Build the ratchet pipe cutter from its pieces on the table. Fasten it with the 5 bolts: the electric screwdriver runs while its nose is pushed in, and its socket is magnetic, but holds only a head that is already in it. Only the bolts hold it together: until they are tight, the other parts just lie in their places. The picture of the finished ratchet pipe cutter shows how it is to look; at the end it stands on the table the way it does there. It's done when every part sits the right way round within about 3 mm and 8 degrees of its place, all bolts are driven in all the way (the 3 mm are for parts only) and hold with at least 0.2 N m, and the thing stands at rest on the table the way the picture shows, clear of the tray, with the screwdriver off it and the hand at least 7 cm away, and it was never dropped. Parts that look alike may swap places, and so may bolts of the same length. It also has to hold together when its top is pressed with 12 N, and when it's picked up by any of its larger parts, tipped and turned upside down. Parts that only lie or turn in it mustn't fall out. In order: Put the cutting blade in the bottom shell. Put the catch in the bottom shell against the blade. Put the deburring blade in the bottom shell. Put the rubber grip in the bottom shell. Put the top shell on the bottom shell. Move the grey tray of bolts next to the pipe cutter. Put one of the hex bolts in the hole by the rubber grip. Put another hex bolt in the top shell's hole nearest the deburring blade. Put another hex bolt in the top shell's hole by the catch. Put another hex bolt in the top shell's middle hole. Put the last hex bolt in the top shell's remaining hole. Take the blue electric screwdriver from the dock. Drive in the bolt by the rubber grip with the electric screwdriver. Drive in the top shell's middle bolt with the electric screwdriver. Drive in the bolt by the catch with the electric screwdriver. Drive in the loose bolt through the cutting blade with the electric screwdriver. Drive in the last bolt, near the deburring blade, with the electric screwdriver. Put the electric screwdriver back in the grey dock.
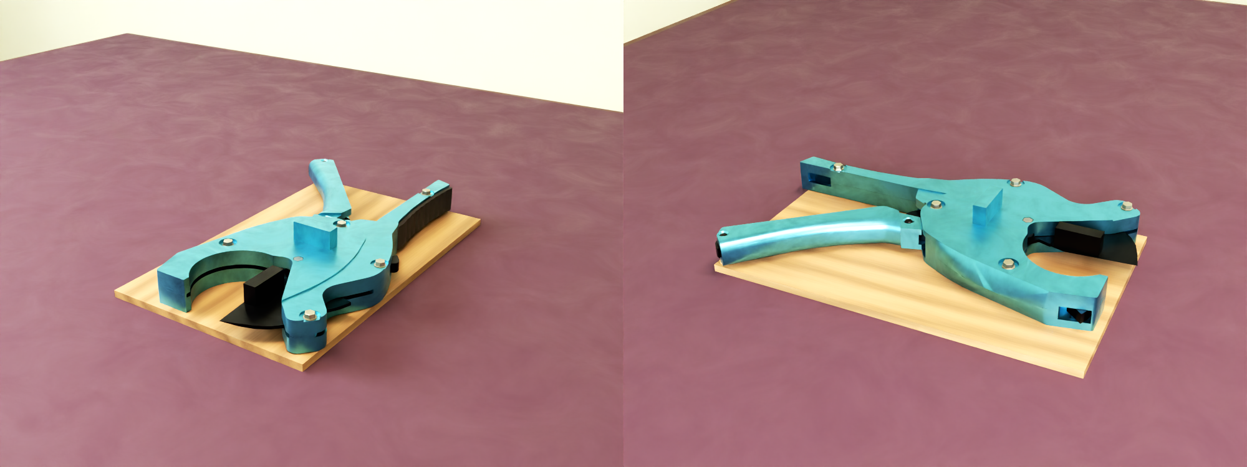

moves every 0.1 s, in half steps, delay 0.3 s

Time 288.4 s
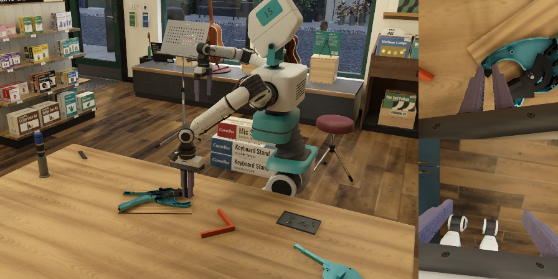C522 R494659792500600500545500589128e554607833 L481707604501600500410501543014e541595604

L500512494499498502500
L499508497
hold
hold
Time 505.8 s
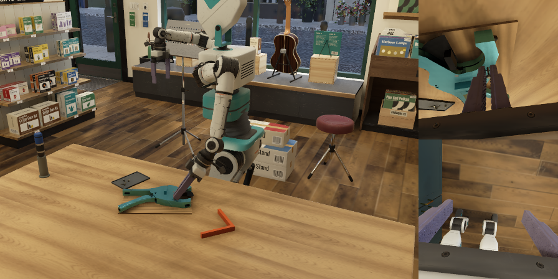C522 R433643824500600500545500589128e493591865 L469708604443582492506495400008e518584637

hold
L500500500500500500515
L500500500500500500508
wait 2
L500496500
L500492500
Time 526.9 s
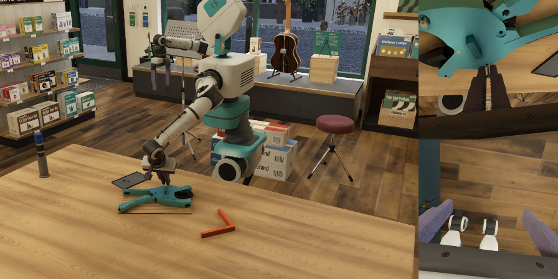C522 R433653824500600500545500589128e493601865 L457707633511582557402499520008e502611630

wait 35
L501500498501500498500
L501498498
L501498498503500499500
L501498498
hold
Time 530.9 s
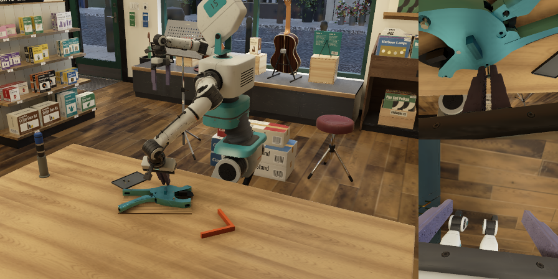C522 R433653824500600500545500589128e493601865 L457707632512582557402500520008e502611630

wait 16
L500502500
R500508500 L500508500
R500514500 L500514500e502516501
R500514500 L500514500
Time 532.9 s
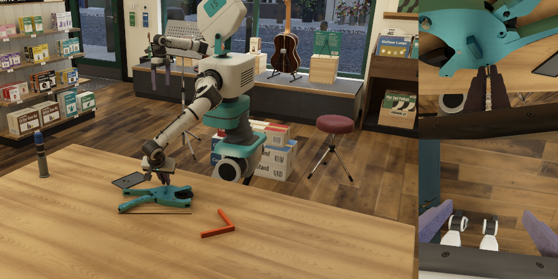C522 R433653824500600500545500589128e493601865 L457706632512581557402500520008e501611630

R500504500
hold
L500500500
hold
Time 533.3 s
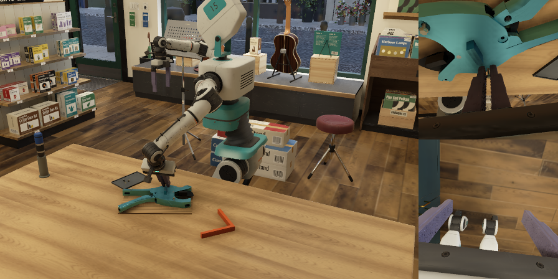C522 R433655824500600500545500589128e493604865 L457709632512581557402500520008e502614630

hold
hold
hold
L500500500500500500514
L500500500500500500508
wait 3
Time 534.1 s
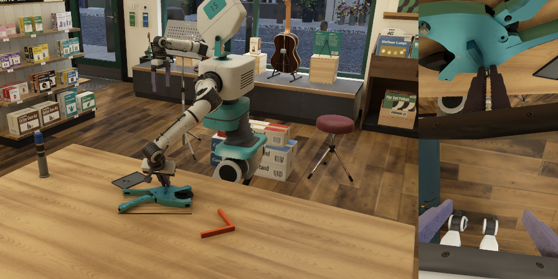C522 R433655824500600500545500589128e493603865 L457709632512581557402500520008e501614630

hold
L500498500
L500494500
L500488500
L500480500
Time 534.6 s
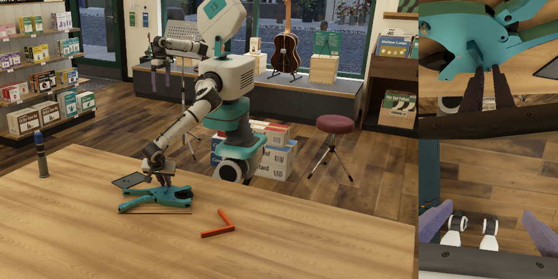C522 R433655824500600500545500589128e493603865 L457709632512581557402500520016e502614630

L500478500
L500482500
L500488500
hold
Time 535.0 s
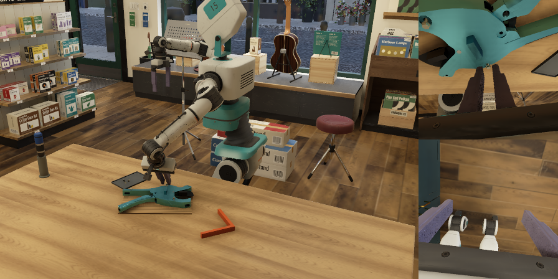C522 R433655824500600500545500589128e493603865 L457705632512581557402500520016e502613630

hold
hold
hold
hold
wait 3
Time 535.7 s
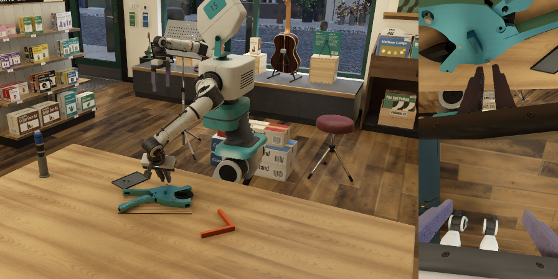C522 R433655824500600500545500589128e493603865 L457703632512581557402500520016e503611630

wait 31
B502500500
B511500500
B525500500
B540500500
B550500500
B557500500
B559500500
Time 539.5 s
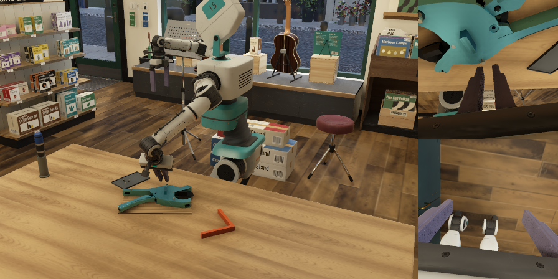C522 R429655825500600500545500589128e489603867 L453703634512581557402500520016e499611632

B558500499
B552500499
L500500500 B542500500
B529500500
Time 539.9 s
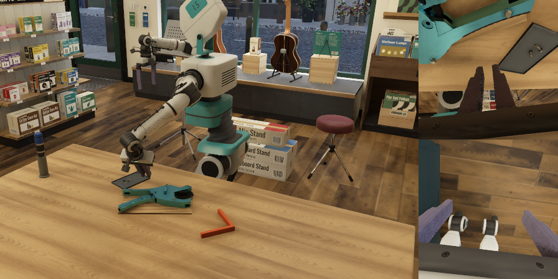C522 R407655836500600500545500589128e468603878 L432703645512581557402500520016e478611643

L503500499 B515500500
hold
hold
hold
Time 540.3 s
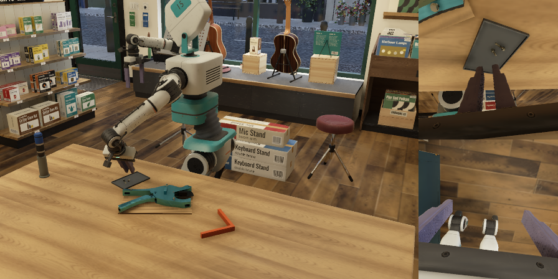C522 R390655845500600499545500589128e451603886 L414703654512581557402500520016e460611651

hold
hold
hold
hold
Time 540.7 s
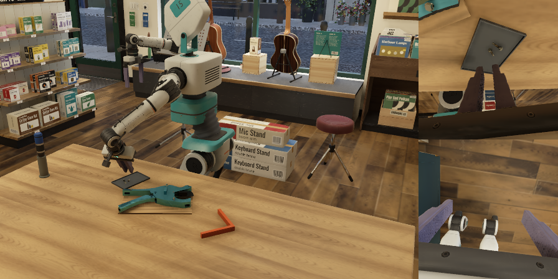C522 R390655845500600500545500589128e450603887 L414703654512581557402500520016e460611652

hold
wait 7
L499500497
L496500492496498501500
L490502486489494503500
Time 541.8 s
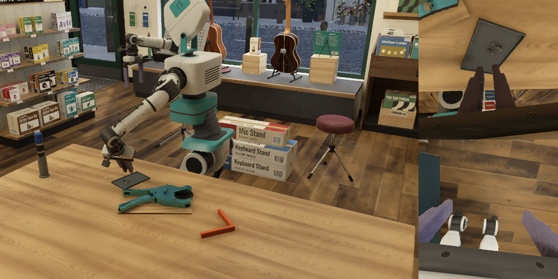C522 R389655845500600500545500589128e450603887 L413703654512581557402500520016e460611652

L484504476480488504500
L479506468472484504500
L477506461465482504500
L477508461463480503500
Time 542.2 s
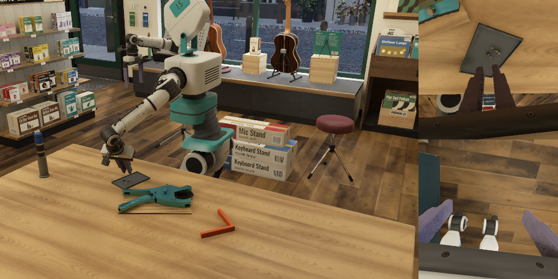C522 R389655845500600500545500589128e450603887 L412704652509584553402500517016e460611652

L477508466461480502500
L477508472460480500500
L482508477460478500500
L486508483463478499500
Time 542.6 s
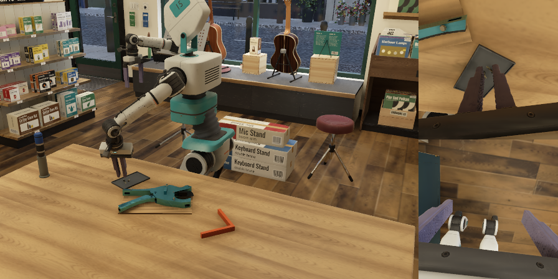C522 R389655845500600500545500589128e450603887 L407705644502595530400501503016e464605653

L490508491461480496500
L492508498462480494500
L496508505462480494500
L499508508463478492500
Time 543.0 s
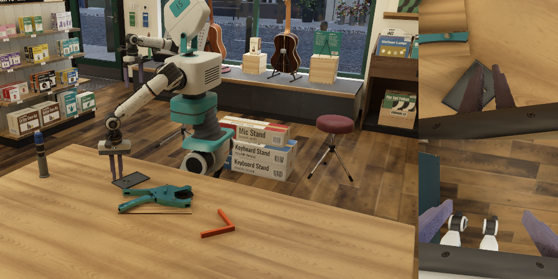C522 R389655845500600500545500589128e450603887 L404707639501600501401501487016e461595656

L501510515463478490500
L502510520464478488500
L505508525462478488500
L508508528462478486500
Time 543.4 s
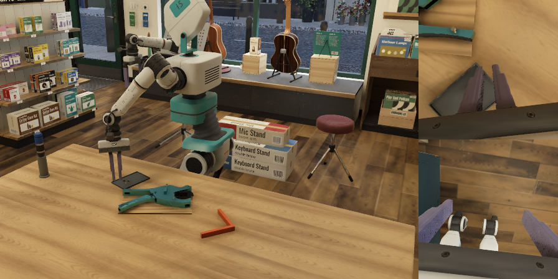C522 R389655846500600500545500589128e450603887 L403709640508596474404501472016e449587658

L510508535465478485500
L511508539468480483500
L514508536471482485500
L516506530476486488500
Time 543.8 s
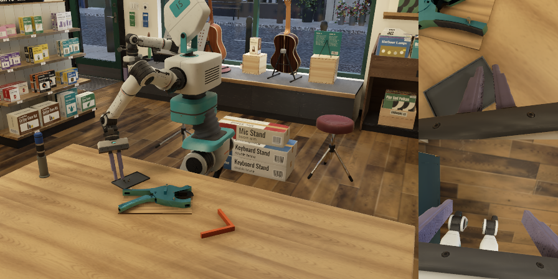C522 R389655845500600500545500589128e450603887 L404711646524584451410501457016e434594658

L512504521484492491500
L509502511492496493500
hold
hold
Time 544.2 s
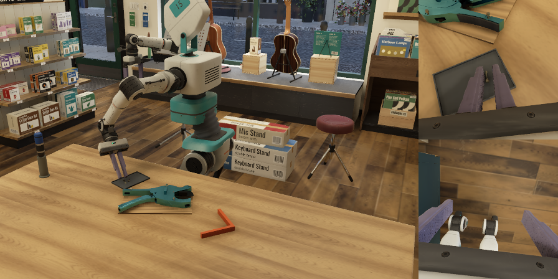C522 R389655845500600500545500589128e450603887 L407712654538570440415500447016e421610658

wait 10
L500502500500500500503
L499506497
L499512497500500500497
L499516497500502500500
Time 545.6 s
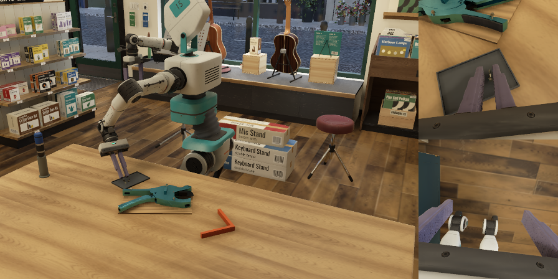C522 R389655845500600500545500589128e450603887 L408712654540568438416500446016e419614659

L501516498
L498514499
hold
L497504501
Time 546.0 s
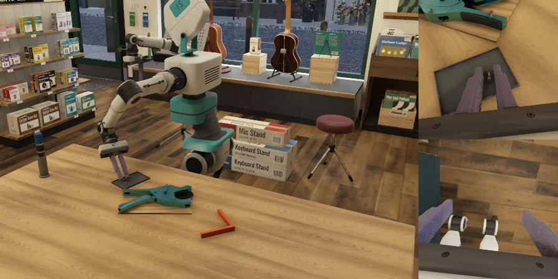C522 R389655845500600500545500589128e450603887 L408715654540568438416501446019e419615659

hold
hold
L500504500
hold
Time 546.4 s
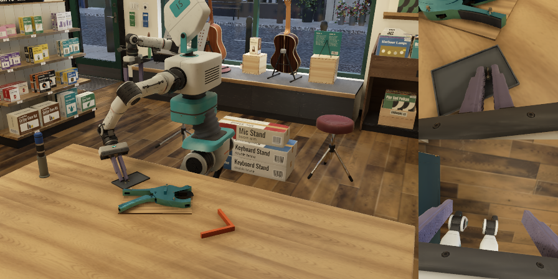C522 R389655846500600500545500589128e450603887 L407716654540568438416500447013e418616659

hold
L499504502502500501487
hold
hold
L500504500
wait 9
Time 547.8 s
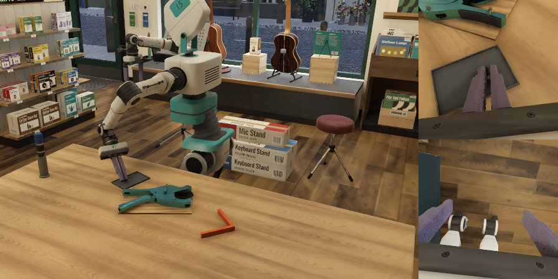C522 R389655846500600500545500589128e450603887 L407716654539568438415500447008e418616659

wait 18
L500500500
L500496500
L500490500
L498486499501502503500
L497484497507504504500
L497484495515506507500
L498484493522508511500
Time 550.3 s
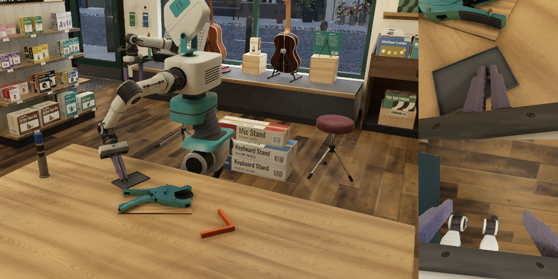C522 R389655845500600500545500589128e450603887 L407715654539568438415500447008e419615659

L499486491529510515500
L499488489534512517500
L497490489538514518500e578424504
L495490488538514518500
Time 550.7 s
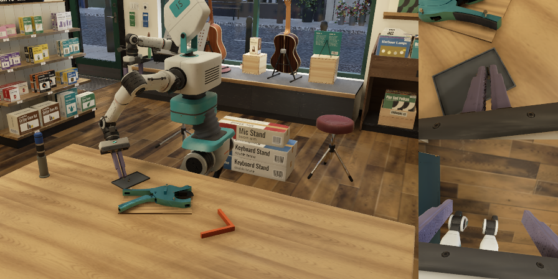C522 R389655845500600500545500589128e450603887 L407711652531578445413501451008e424605658

L495490488539514517500
L494488487539514515500
L493488489539514515500
L493490489539514515500
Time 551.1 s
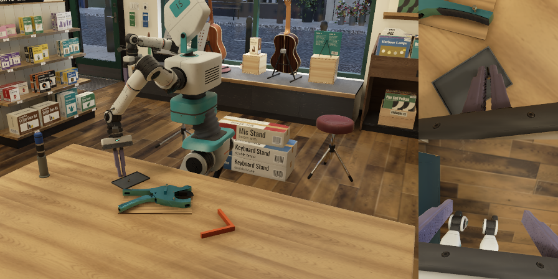C522 R389655845500600500545500589128e450603887 L406709650515593467408501461008e440589659

L493490489540514513500
L495492490541516511500
L497492491539516508500
L495488490539516508500
